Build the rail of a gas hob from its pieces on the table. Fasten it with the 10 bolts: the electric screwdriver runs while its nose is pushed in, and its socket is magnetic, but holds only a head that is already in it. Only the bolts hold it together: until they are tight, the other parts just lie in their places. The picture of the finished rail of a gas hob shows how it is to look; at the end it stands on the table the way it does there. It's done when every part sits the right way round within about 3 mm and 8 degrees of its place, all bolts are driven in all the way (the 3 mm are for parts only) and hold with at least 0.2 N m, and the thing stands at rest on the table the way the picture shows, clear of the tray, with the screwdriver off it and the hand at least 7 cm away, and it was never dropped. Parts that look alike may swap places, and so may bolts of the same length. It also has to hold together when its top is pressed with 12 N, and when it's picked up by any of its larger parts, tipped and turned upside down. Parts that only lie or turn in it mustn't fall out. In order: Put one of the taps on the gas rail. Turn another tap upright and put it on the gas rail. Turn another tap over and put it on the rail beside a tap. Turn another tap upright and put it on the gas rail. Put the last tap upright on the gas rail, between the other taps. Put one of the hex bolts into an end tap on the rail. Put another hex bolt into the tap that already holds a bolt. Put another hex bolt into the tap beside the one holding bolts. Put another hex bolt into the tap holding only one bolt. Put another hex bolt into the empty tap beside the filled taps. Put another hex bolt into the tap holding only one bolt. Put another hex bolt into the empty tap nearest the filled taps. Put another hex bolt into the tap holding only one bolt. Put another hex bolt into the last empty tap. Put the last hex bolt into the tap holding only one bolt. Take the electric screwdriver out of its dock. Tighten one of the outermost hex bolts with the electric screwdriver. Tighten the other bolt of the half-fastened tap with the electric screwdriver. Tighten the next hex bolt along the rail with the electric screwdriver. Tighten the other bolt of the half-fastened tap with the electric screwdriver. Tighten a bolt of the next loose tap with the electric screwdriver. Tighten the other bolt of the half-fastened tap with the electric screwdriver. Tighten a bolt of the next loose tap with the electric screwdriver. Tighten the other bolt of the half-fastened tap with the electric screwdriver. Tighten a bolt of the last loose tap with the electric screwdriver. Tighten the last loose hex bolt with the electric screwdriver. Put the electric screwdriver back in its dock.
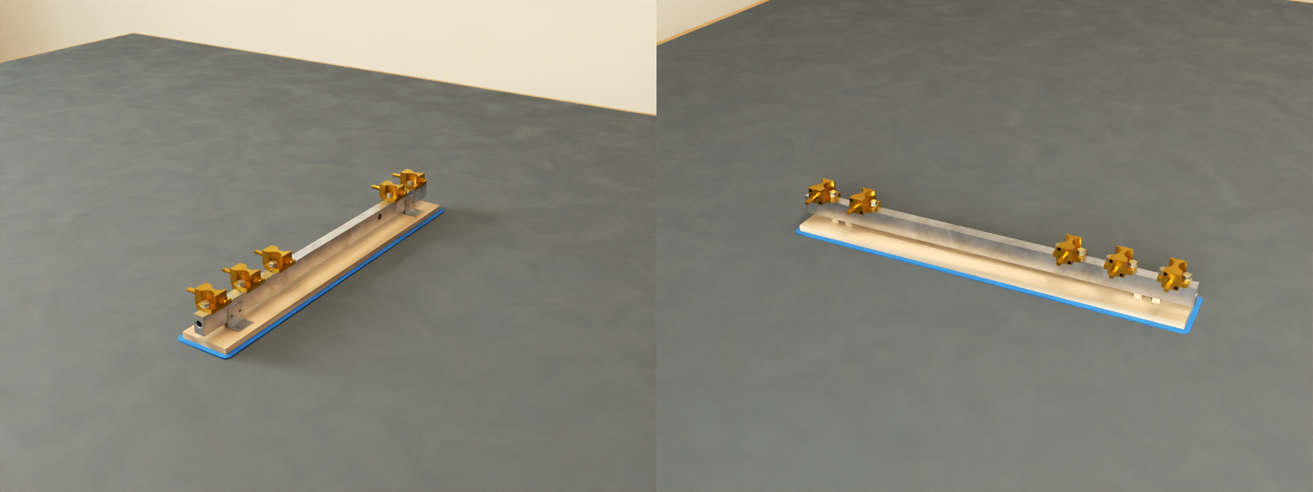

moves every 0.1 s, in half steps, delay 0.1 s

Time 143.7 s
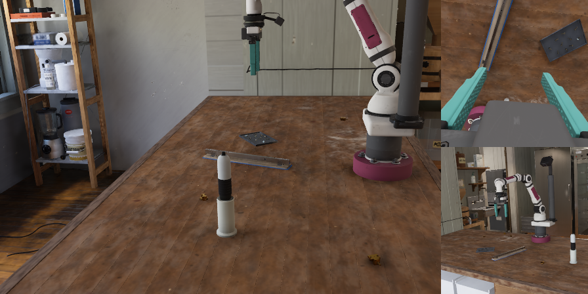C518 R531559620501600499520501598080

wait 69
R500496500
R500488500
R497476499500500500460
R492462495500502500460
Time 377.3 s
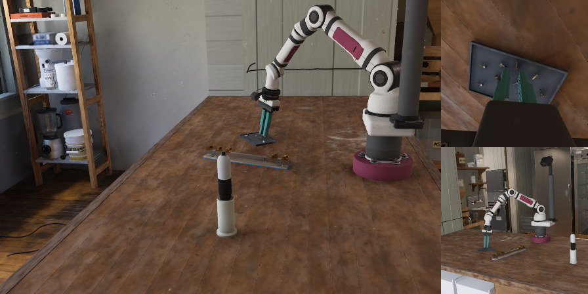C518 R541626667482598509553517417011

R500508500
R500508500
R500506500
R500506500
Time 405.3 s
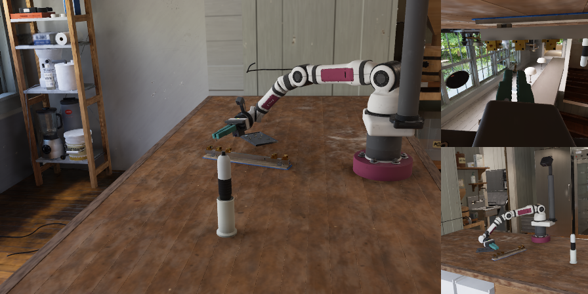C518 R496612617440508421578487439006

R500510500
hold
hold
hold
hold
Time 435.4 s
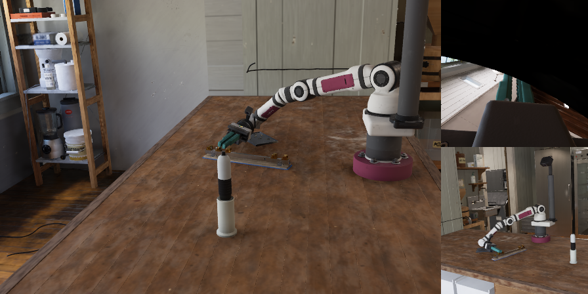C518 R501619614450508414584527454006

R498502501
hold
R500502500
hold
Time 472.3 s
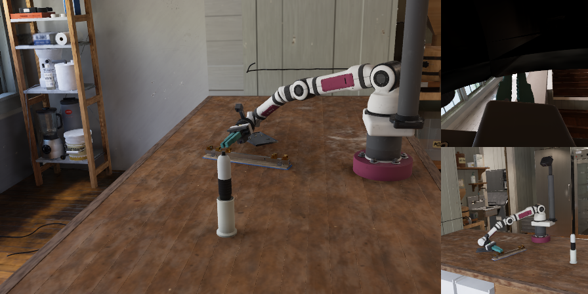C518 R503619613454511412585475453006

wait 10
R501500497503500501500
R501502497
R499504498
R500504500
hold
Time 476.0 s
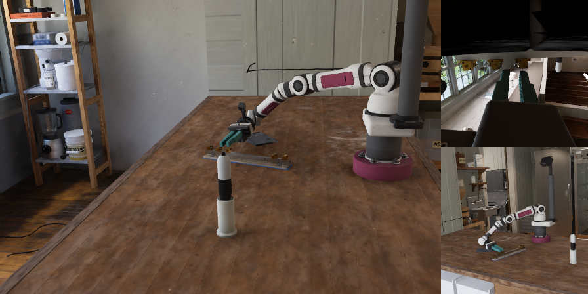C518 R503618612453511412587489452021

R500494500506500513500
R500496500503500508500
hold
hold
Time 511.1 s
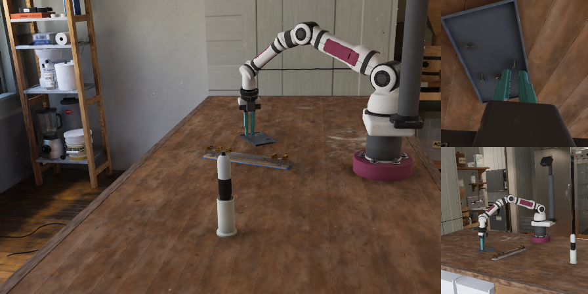C518 R528626667499600510400500490011

R500510500
R502510499
R503508501
R501506502
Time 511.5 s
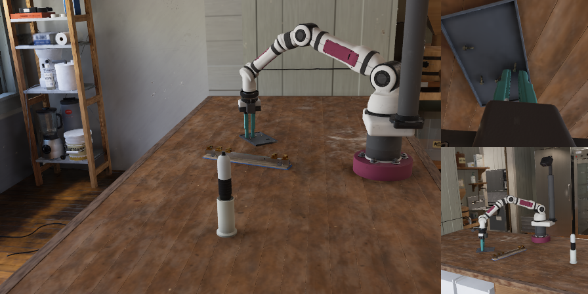C518 R529628667499600510400500490011

R498506501
hold
hold
hold
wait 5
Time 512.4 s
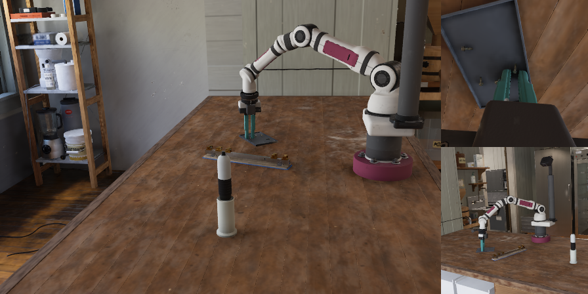C518 R528629667499600510400500490011

R500502500
R500504500
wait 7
R502502499
hold
R500500500
R500500500500500500497
hold
hold
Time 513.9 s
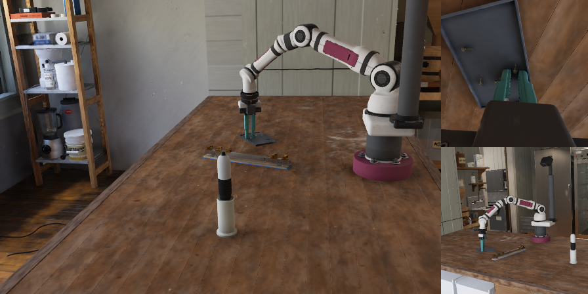C518 R528629667499600510400500490011

R500500500500500500497
hold
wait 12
R500496500
R497486499
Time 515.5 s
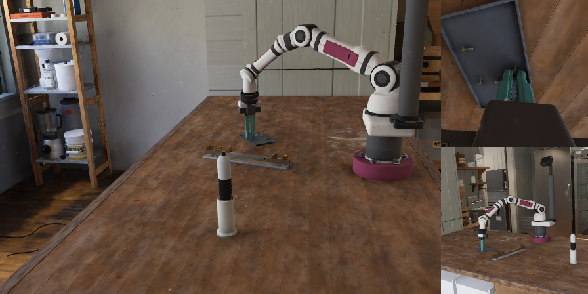C518 R529629667499600510400500490006

R496472498
R496458493501500497500
R488454477502502492500
R471460450505504482500
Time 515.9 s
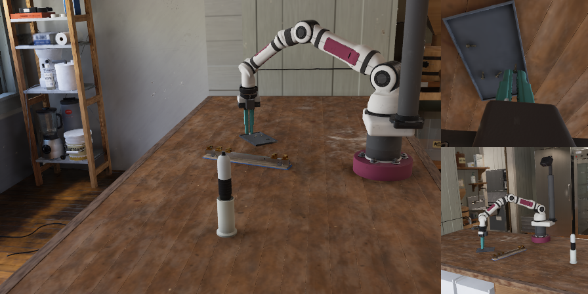C518 R528623666500599510400501491006

R459468429509506477500
R456466419517508475500
R456464416523512476500
R457464414527514478500
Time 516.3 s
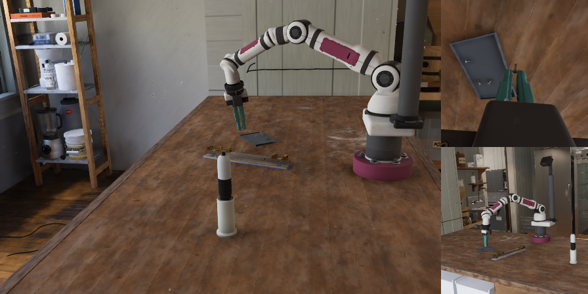C518 R519615651516597519402518496006

R460466414530516483500
R465470415532516487500
R472474418534516490500
R480480420535516492500
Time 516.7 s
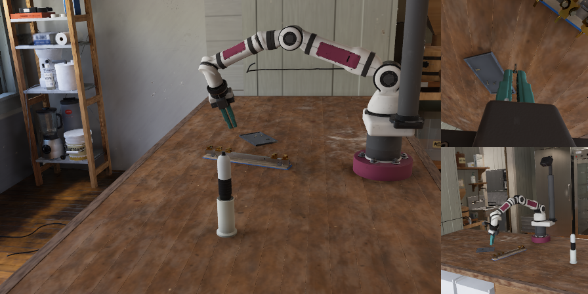C518 R511608633530588537405527512006

R492484420535516492500
R506490423535514492500
R518494424535512492500
R531502426537510491500
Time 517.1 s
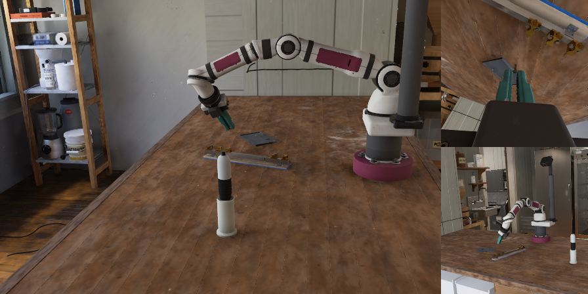C518 R510605617539574555408527529006

R541506431536508489500
R551510439535506485500
R560512450534504483500
R569512459533502481500
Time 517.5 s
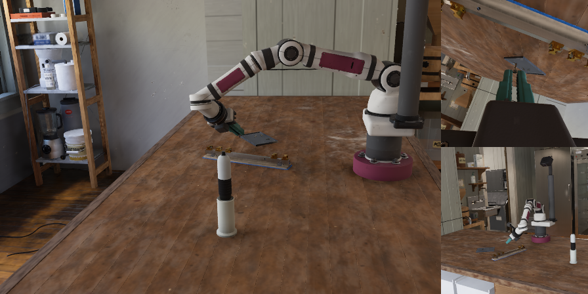C518 R519606603547554570412525540006

R576510466532500480500
R576510471534498479500
R569508475533496481500
R558506480531494485500
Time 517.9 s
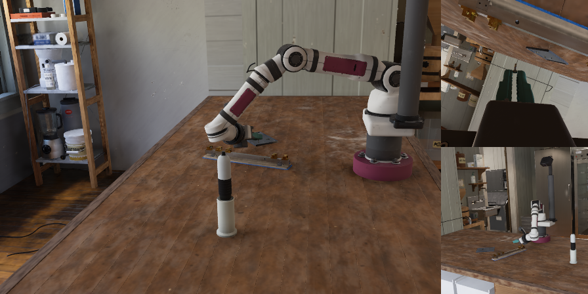C518 R533608596551529581414525545006

R545508485525494487500
R530516491518496491500
R518522495510500494500
R508524497
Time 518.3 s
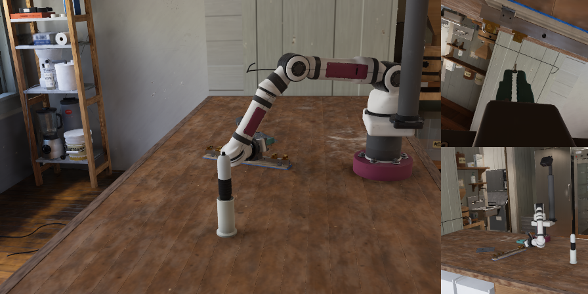C518 R541610593548512587414524545006

R503520501
R501516502
R501510502
hold
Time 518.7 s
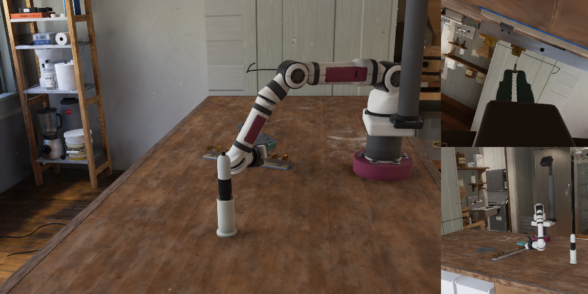C518 R542614593549510586414524546006

hold
R500500500
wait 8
R498502501504498502500
R498506501511498502500
R498508501513500501500
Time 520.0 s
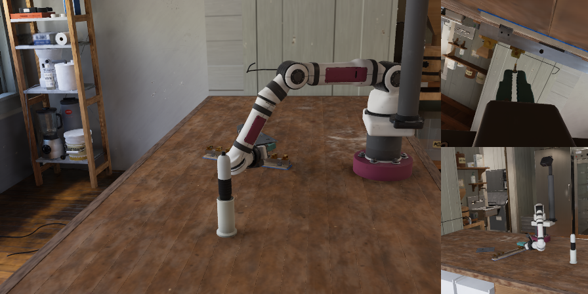C518 R542615593549510587414524545006

R498510501
R498512501
R500512500
R500510500
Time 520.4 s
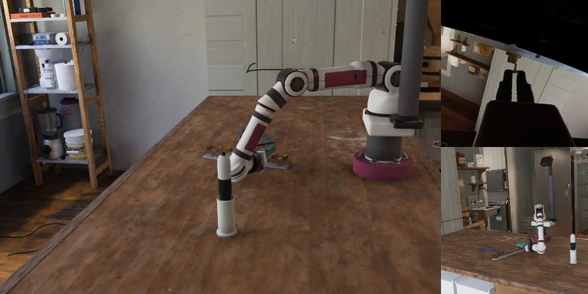C518 R542617593549506587414521547006

R499508498
hold
R500502500
hold
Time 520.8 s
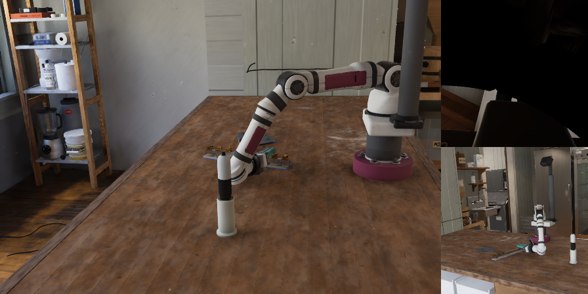C518 R542618593549506587414521547006

hold
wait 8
R498500501503500501500
hold
R498502501
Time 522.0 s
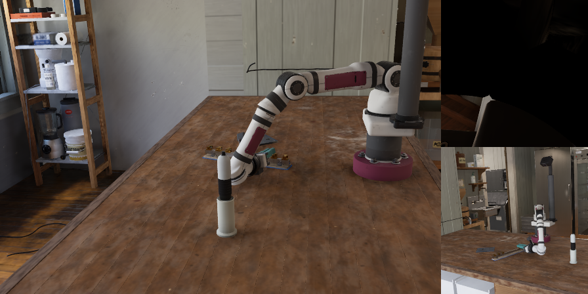C518 R541619593549505587414520547006

hold
R500502500
hold
hold
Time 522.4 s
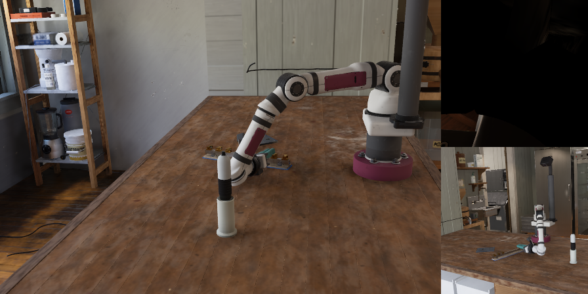C518 R541619593549505587414520547006

hold
hold
R500500500499500498500
R500500500498500497500
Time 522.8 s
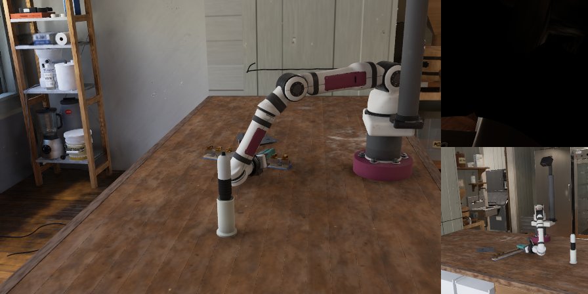C518 R541619593549505587414520547006

hold
R502502499
hold
hold
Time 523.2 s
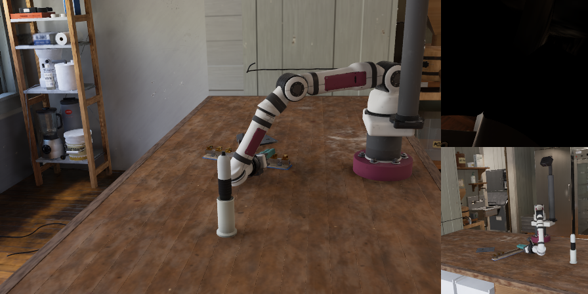C518 R542619593549505587414522547006

R500500500
hold
hold
hold
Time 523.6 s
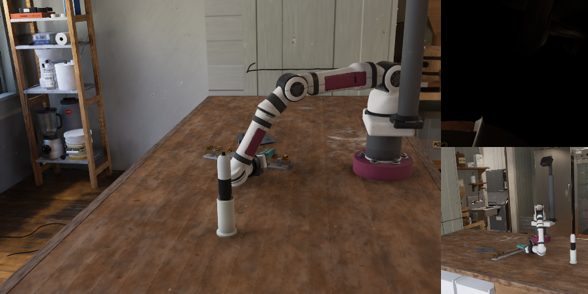C518 R542619593549505587414522547006

R500502500499500498500
hold
hold
hold
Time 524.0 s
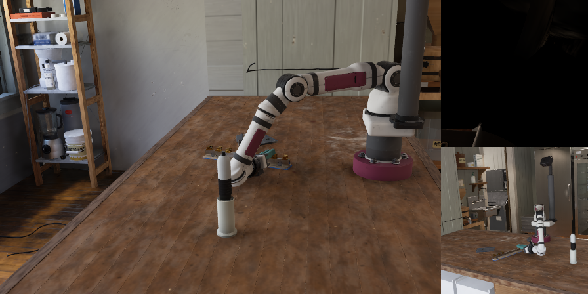C518 R541619593549505587414522547006

hold
hold
R500500500500500500506
hold
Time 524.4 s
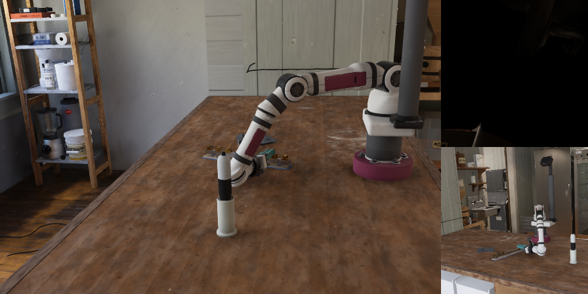C518 R541619593549505587414522547006

hold
hold
hold
R498498501501500502500
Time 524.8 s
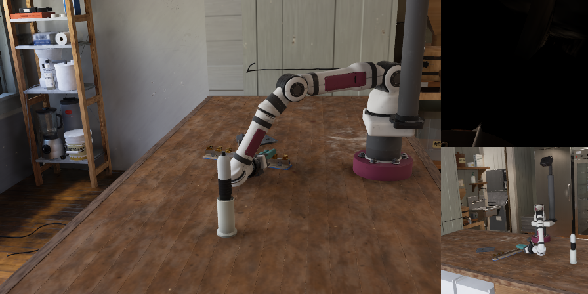C518 R541619593549505587414522547012

R498494501502500506500
R500490500502500515500
R500490500504500521528
R498490501505502523500
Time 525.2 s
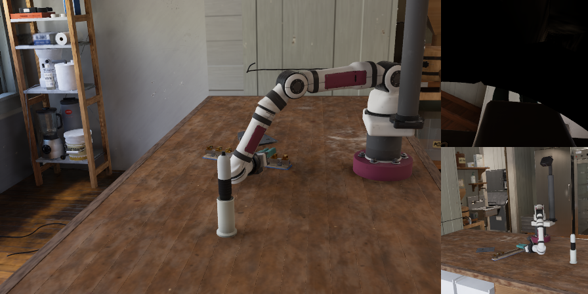C518 R541618593548507587413515547012

R499492503505502523500
R501496502504500517500
R500498500502500511500
hold
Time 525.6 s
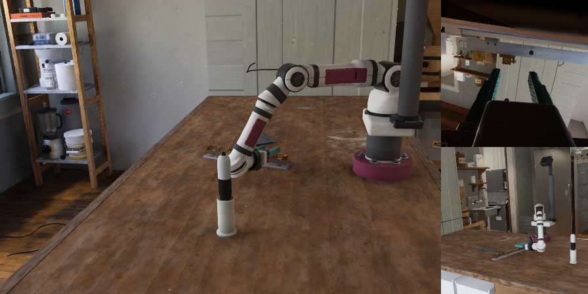C518 R541617594547511587412502547040

hold
hold
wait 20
R500498500
R500492500
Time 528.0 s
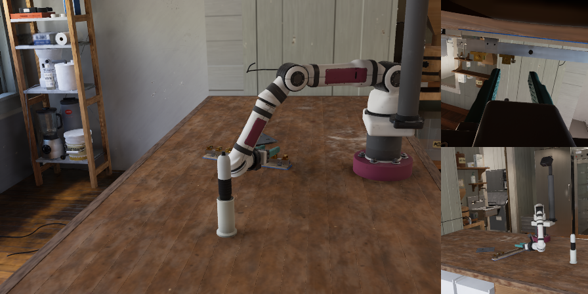C518 R541617594548511587412501548040

R500482500500500500478
R499472503500502500500
R500464507497504499500
R501470516489510498500
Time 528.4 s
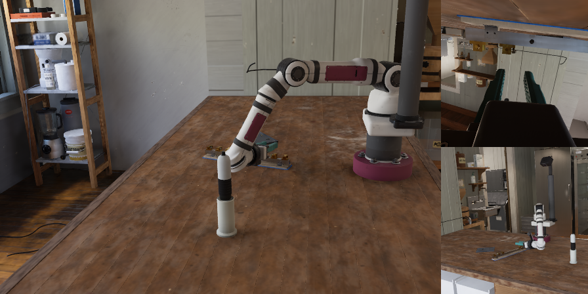C518 R541612594548512587412501548021

R497484525481516496500
R496500535473520496500
R495508541470520498500
R495512544468520499500
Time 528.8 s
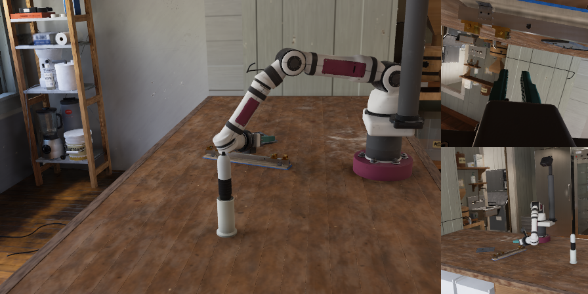C518 R541610600558523578419511557018

R492512543468518499500
R492512543468518502500
R493514545468516506500
R492516548468514509500
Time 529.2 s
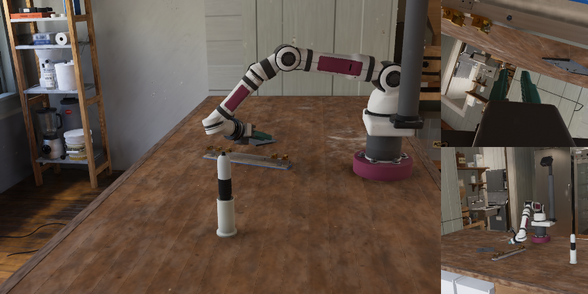C518 R539612609568540561427525564018

R492518548468514509500
R489518550467514511500
R487518554466512514500
R487516558469510518500
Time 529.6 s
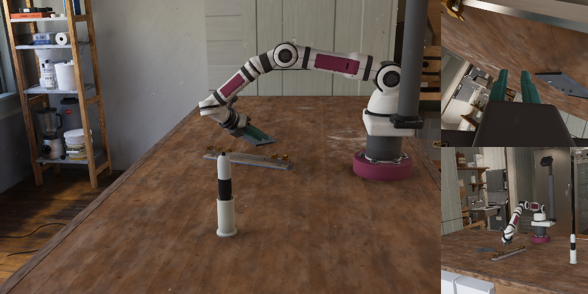C518 R538615618570555545432534565018

R489514564470508519500
R489512569472506523500
R488512571473506524500
R491510579475506528500
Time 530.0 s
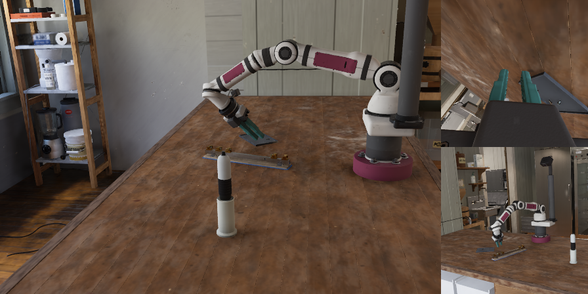C518 R535619633563574523431539560018

R494510587476504529500
R495510596480502532500
R495510600484502534500
R498508598490500533500
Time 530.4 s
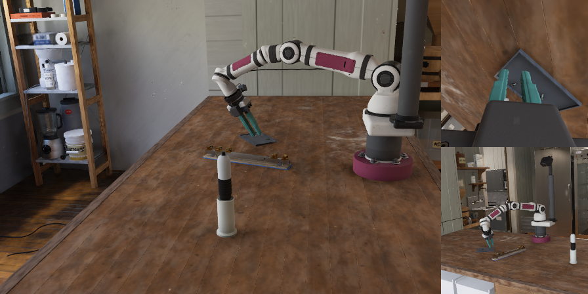C518 R534621651546589508425534556018

R502510589493500530500
R504510573496500524500
R502510556499500517500
R502512537500498512500
